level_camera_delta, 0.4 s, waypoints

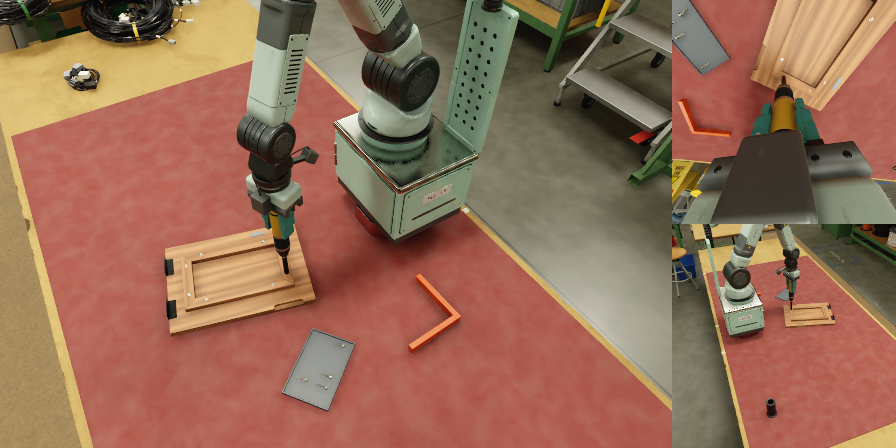R -120 741 638, 0 100 -1, -80 0 60, 32. Camera 1690, -1 76 65, 100 1 0

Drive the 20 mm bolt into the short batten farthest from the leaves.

R500503501500501500468
